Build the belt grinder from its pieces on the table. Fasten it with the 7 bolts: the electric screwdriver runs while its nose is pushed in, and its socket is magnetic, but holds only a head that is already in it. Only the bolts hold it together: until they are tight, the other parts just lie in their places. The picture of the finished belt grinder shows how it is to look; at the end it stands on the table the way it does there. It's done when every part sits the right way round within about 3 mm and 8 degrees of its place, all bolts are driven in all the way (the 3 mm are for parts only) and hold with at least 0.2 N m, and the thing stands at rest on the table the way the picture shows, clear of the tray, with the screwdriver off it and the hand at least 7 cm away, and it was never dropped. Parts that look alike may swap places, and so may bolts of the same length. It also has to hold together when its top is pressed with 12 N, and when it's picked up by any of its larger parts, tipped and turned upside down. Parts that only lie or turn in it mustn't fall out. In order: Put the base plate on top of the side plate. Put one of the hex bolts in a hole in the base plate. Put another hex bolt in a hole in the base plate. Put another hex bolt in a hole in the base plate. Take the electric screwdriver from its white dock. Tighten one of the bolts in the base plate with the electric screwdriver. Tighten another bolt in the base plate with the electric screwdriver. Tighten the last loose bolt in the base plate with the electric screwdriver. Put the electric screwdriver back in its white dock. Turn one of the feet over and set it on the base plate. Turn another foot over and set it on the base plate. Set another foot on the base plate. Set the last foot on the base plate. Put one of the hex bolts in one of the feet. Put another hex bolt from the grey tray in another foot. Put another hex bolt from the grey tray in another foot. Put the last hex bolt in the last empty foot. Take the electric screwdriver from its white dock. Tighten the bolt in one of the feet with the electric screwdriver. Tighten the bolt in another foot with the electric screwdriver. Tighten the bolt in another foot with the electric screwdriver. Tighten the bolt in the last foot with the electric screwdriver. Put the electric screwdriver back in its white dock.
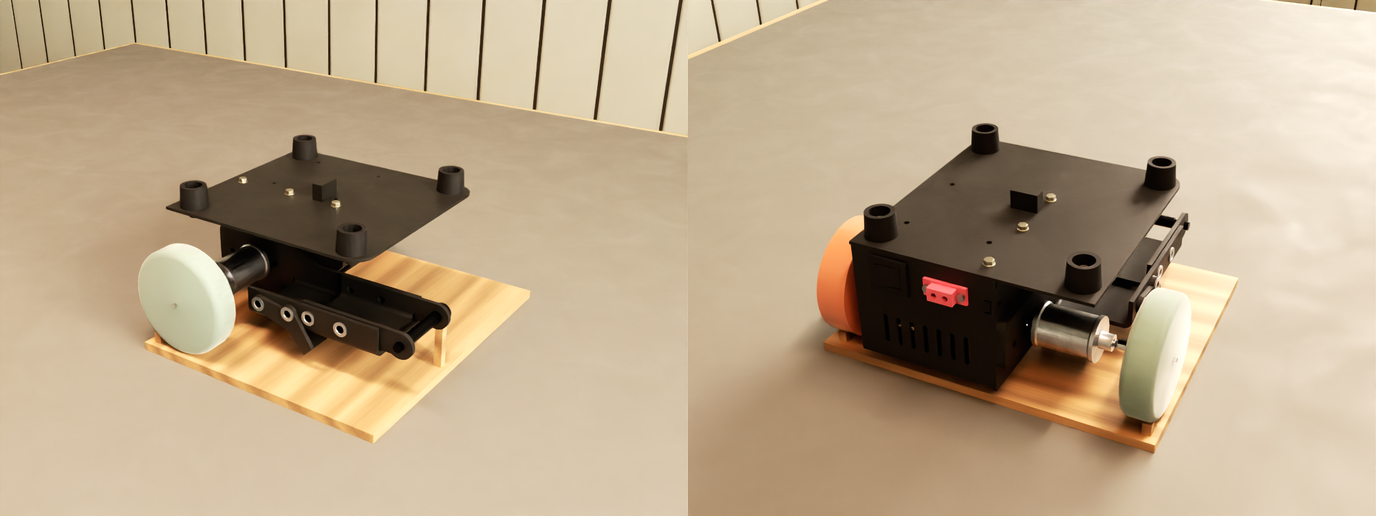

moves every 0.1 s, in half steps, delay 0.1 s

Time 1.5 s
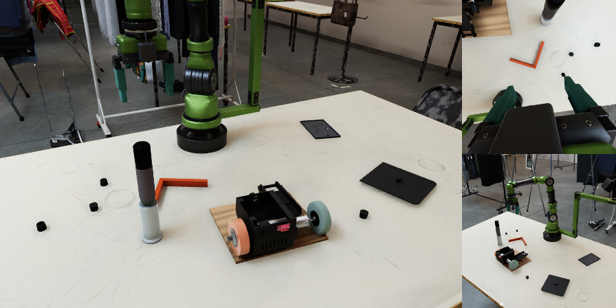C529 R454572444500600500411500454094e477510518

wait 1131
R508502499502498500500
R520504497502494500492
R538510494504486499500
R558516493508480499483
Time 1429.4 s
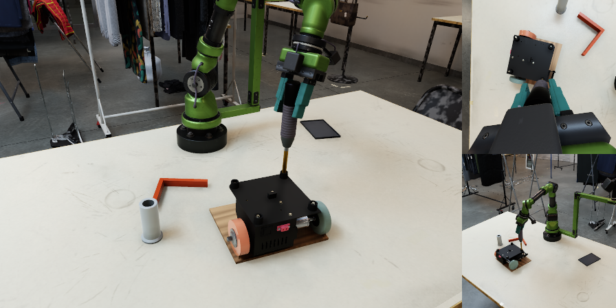C529 R532577431476594475430502572038e503514511

hold
hold
hold
hold
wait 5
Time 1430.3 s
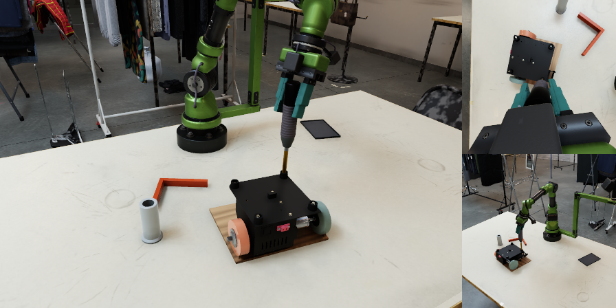C529 R532577431476594475430502572038e503514511

hold
hold
hold
hold
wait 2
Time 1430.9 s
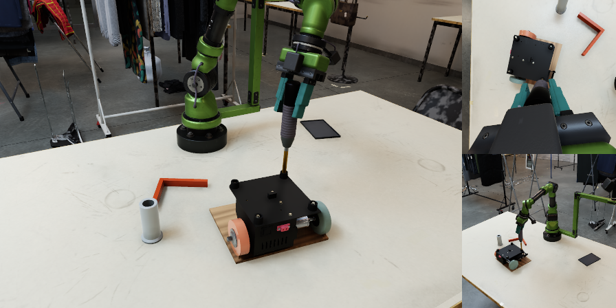C529 R532577431476594475430502572038e503514511

hold
hold
hold
hold
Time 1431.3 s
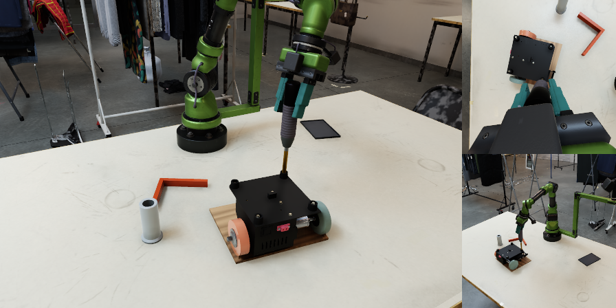C529 R532577431476594475430502572038e503514511

hold
hold
hold
hold
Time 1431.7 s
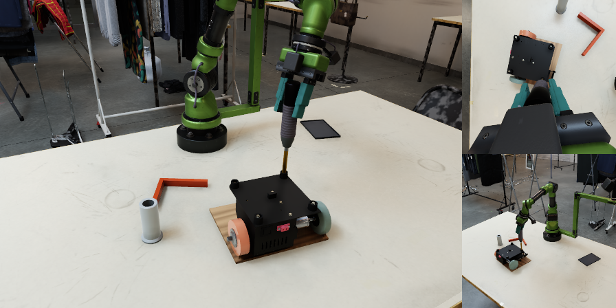C529 R532577431477594475430502572038e503514511

hold
hold
hold
hold
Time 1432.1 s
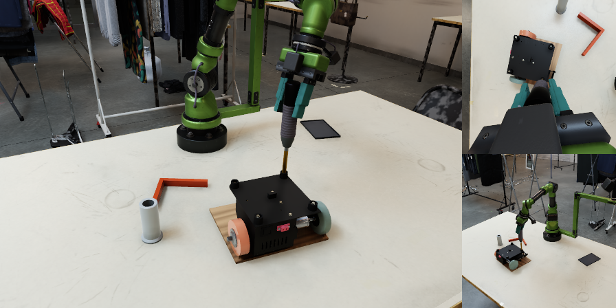C529 R532577431476594475430502572038e503514511

hold
hold
hold
hold
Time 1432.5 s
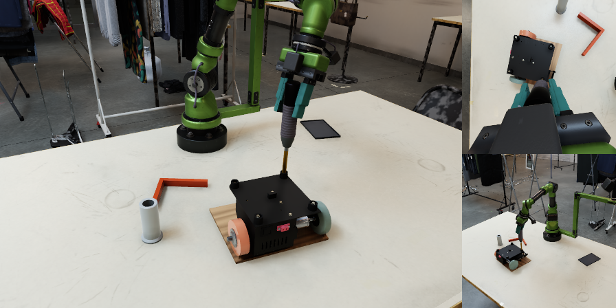C529 R532577431476594475430502572038e503514511

hold
hold
hold
hold
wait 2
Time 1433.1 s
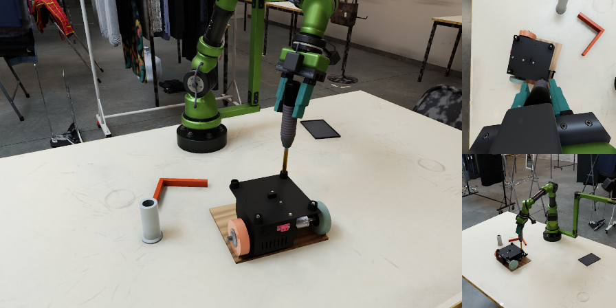C529 R532577431476594475430502572038e503514511

hold
hold
hold
hold
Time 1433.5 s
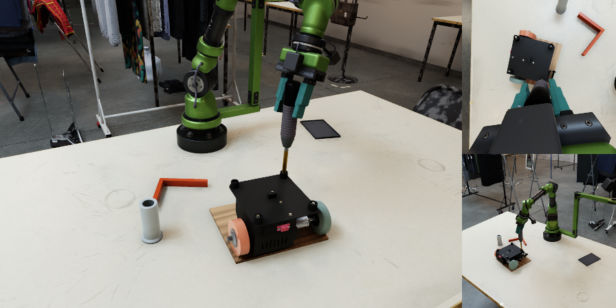C529 R532577431476594475430502572038e503514511

hold
hold
hold
hold
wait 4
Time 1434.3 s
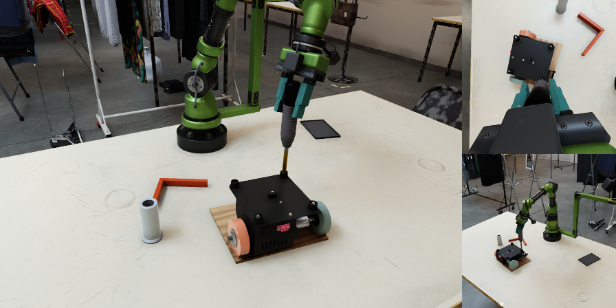C529 R532577431476594475430502572038e503514511

hold
hold
hold
hold
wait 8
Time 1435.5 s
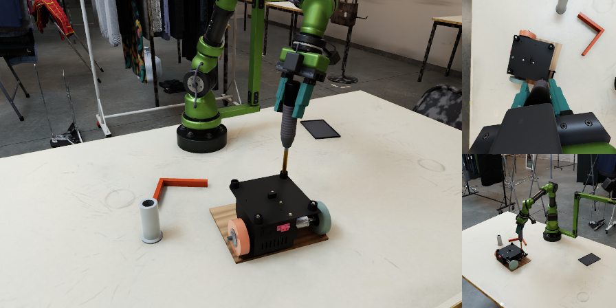C529 R532577431476594475430502572038e503514511

hold
hold
hold
hold
